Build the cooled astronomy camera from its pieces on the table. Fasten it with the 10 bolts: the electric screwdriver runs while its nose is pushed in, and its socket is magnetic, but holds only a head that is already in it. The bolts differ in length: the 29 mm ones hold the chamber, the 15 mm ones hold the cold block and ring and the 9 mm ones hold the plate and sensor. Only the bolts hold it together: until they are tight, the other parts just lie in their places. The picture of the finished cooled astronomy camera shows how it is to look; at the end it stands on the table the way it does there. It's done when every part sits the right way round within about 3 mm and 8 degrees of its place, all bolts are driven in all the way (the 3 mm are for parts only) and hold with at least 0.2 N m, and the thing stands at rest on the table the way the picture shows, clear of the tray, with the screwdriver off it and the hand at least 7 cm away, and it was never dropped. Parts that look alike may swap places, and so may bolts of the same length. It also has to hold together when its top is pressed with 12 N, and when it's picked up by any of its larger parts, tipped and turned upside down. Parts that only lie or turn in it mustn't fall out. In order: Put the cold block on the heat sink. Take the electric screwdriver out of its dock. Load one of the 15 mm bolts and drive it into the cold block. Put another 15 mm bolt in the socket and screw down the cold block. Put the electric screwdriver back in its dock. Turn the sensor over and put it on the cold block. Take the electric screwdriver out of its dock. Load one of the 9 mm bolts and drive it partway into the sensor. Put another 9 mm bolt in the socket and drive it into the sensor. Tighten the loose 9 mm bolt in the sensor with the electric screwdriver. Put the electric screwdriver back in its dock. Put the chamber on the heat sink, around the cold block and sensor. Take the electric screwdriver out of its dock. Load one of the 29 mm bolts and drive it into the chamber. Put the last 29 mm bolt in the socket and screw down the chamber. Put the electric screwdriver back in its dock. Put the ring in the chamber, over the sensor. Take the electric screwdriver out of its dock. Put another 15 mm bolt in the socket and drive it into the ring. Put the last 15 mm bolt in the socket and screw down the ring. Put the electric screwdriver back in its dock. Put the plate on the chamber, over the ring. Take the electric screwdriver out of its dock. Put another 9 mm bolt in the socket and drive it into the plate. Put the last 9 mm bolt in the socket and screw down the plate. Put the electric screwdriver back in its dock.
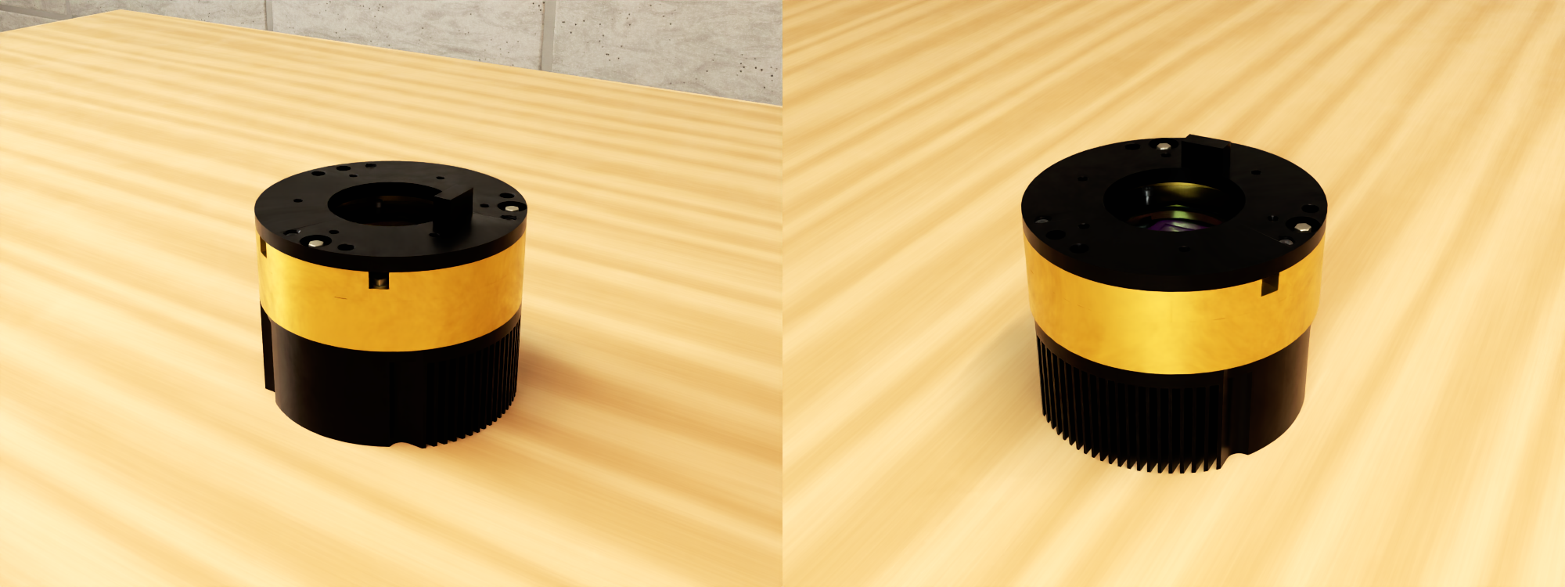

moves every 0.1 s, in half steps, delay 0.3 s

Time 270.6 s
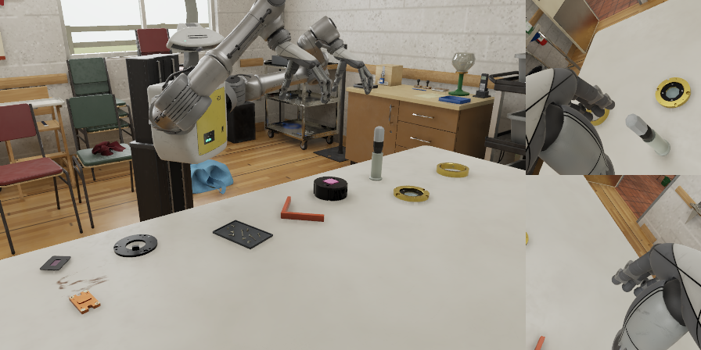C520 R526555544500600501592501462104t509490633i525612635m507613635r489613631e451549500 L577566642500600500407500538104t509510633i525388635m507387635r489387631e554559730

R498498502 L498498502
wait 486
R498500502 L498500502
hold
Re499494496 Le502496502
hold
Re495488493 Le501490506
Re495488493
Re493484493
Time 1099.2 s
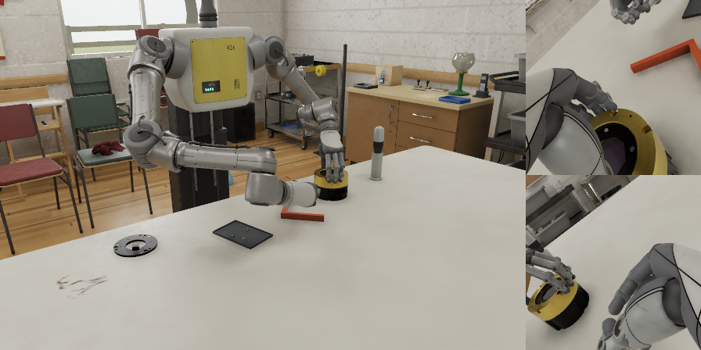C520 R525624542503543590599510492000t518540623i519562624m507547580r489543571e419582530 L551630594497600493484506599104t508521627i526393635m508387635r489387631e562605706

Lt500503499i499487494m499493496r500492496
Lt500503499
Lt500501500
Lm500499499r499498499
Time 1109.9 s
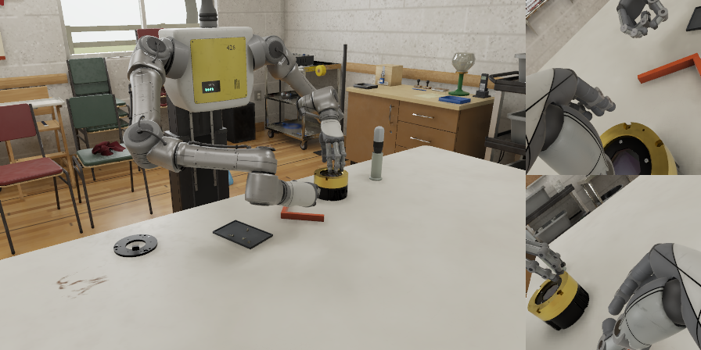C520 R525624542503543590599510492000t518540623i519562624m507547580r489543571e419582530 L551621594497600493484506599104t509510633i524392636m507387635r488386631e566602703

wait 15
Lt500497501i500497499m500502500r500503500
R492496499497502506500 L503496509501496492500t501495501i500501500m500505500r500506500
R483492495494506513500 L509496518501492482500t501494501r500506500
R469488491486510522500 L516496529501490468500i501500499m500505500r500506500
R457486487479516529500 L522496540503488454500t501497499i501498498m500505500r500505500e476516512
R446486482474522538500 L529494551501486441500t500497500i501500498m500505500r500506500e448534522
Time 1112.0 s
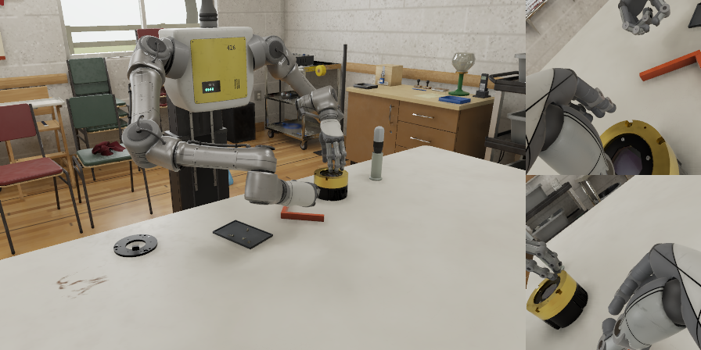C520 R525624542502544590599513491000t518540623i519562624m507547580r489543571e419582529 L552620595501600494483506598098t509506634i524394637m507390635r488391631e566602703

R437488476469526542500 L532494557498488435500t501496500i500497499m500505500r500506500
R429494475465532541500 L535496564497494431500t501495500i500491497m500505500r500506500
R425500476462534537500 L541500565497500427500t501495500i500491498m500506500r500506500
R420508478461536528500 L542502567497510429500t501493500m500505500r500506500
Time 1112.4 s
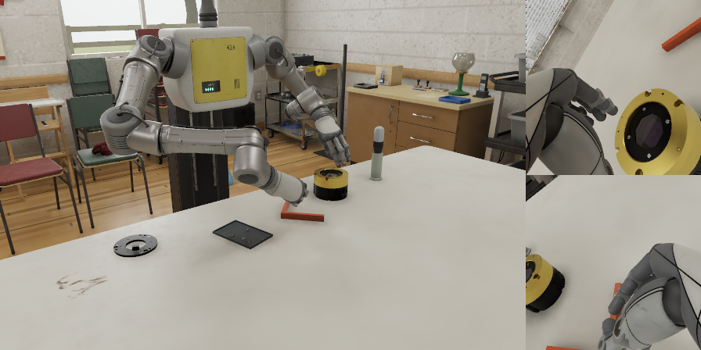C520 R513622537501560580589536471000t518540623i519562624m507547580r489543571e404566520 L561619605541591495477515596088t510501634i525397637m507397635r488399631e557607711

R417514475458538522500 L542500567497518431500m500505500r500506501e499426611
R417524475458540512500 L544498568498528435500m500505500r500505501
R417534475459538504500 L548500570502536438500t501497500m500505500e529374598
R417544475462534494500 L550502572507542442500t501497500m500505500r500502500
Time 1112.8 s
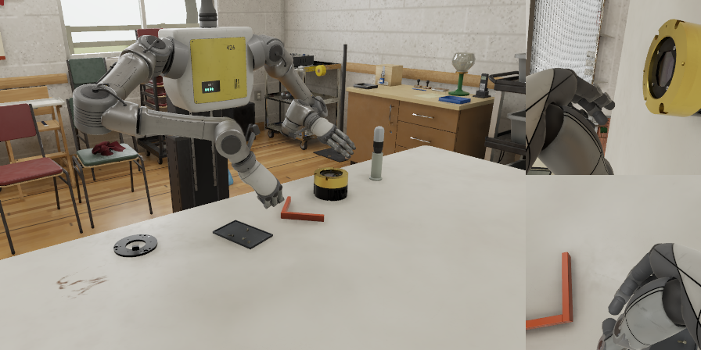C520 R499624531504579562570542442000t518540623i519562624m507547580r489543571e393555518 L570617617576565491490526596083t511495634i525388635m507403635r488405631e553602726

R417550473466530487500 L552502573512546449500t501497500e563332548
R427550477470524483500 L548502568515548458500t500501500i500503501m500501500r500495500
R438546480474518484500 L545500562517546466500t500493500i500508502m500502500r500496500
R455538487482512487500 L537500546518534476500t501482498i499514502m500505499
